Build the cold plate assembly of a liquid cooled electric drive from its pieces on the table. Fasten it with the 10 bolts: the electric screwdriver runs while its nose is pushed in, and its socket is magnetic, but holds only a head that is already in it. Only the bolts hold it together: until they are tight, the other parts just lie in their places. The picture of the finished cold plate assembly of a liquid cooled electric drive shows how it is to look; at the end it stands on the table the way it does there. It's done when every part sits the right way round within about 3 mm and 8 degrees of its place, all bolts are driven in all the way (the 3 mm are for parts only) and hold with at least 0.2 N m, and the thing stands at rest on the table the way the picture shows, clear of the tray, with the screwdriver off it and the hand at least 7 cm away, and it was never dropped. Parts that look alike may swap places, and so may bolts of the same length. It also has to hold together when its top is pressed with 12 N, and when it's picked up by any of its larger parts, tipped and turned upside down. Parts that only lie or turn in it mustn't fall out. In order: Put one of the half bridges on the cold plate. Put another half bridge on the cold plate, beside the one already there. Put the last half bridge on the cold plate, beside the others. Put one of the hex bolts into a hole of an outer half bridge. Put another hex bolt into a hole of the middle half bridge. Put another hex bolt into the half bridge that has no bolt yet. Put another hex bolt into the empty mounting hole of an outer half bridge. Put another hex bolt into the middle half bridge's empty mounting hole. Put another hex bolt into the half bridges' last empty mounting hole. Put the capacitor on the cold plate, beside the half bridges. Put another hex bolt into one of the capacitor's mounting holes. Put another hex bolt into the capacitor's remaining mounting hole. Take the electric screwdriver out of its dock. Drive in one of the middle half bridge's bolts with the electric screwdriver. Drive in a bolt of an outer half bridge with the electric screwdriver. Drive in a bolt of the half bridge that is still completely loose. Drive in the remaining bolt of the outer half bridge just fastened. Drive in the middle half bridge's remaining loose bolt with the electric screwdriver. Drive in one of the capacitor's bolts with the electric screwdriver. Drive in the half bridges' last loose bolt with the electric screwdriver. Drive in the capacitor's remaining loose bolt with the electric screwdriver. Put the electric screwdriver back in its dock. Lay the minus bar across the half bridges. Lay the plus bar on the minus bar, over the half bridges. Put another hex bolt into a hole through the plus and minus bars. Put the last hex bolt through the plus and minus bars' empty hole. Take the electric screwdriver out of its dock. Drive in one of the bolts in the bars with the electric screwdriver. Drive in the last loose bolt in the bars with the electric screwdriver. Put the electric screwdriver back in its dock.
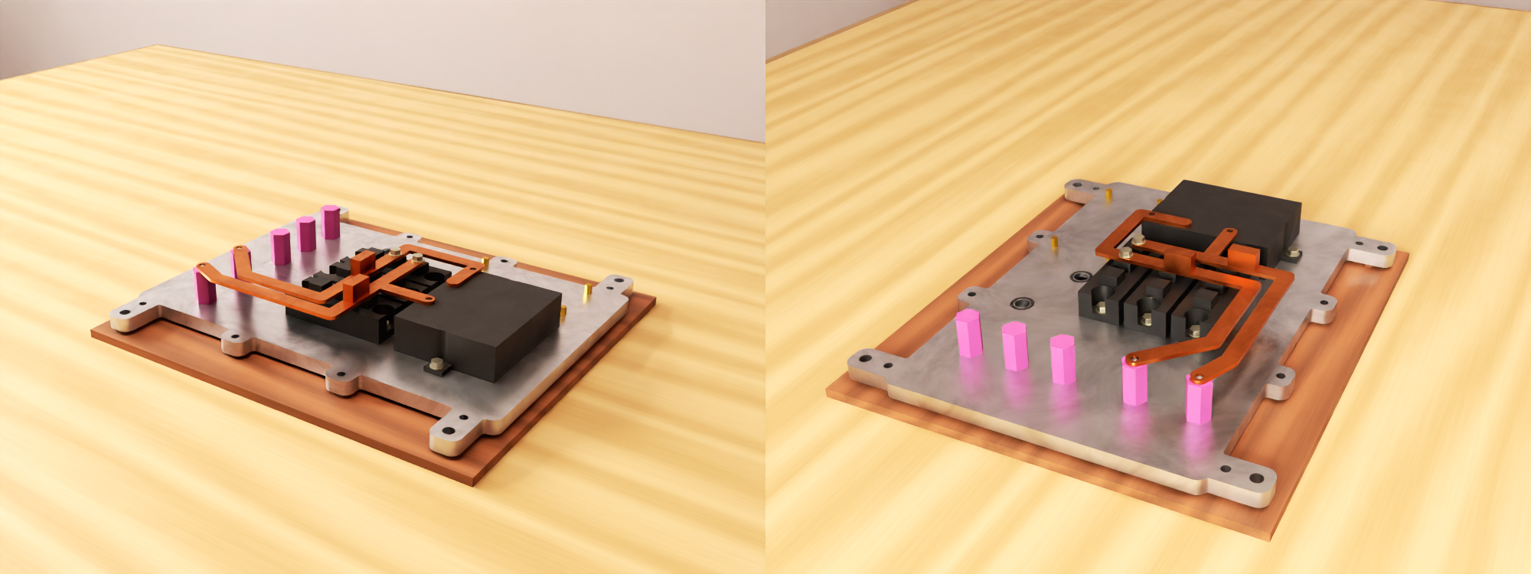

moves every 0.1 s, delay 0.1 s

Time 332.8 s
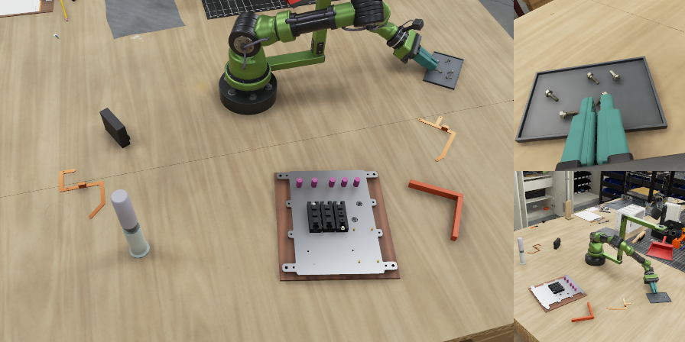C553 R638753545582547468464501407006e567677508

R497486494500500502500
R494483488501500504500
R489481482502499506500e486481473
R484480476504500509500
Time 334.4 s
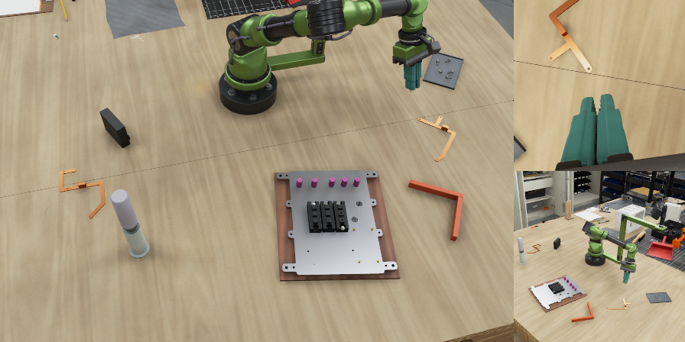C553 R605732498513596474410500456006e535658470

R485496478510537502500
R486496479510538501500e486504486
R486496480509538500500
R487497480508538499500e483505485
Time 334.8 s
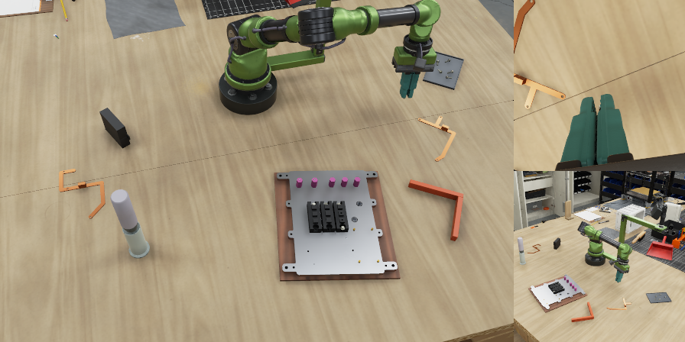C553 R599731489499599486401501511006e529659464

R488498481506538499500
R488499482505538498500
R488498481503538498500e481502489
R489498481502538498500
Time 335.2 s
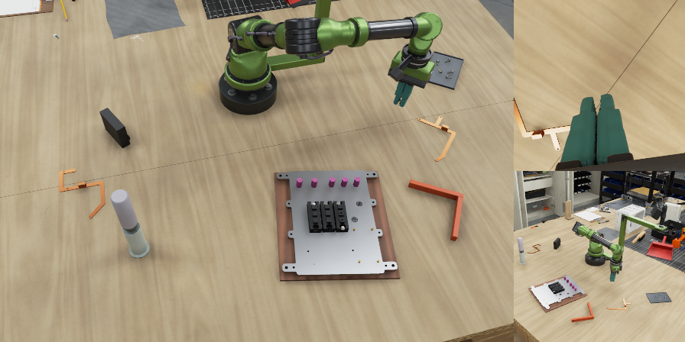C553 R593730481497600496423500563006e521660458

R489498482502539498500
R489498482501539498500e482500493
R490498482501539498500
R490499482501539499500
